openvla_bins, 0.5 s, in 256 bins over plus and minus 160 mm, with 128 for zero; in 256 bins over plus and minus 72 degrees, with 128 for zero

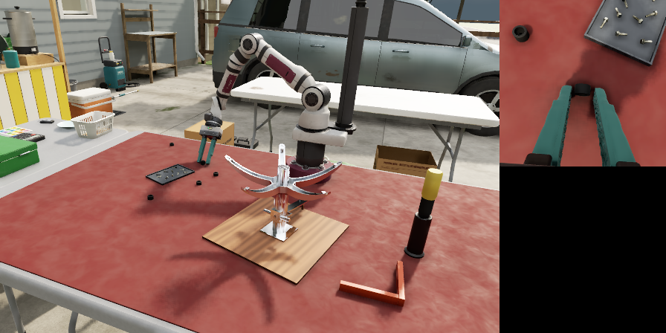R -179 -23 1392, -22 95 -21, -95 -15 28, 25. Camera 557, 3 -92 -40

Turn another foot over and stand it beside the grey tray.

128 128 127 128 128 128 40
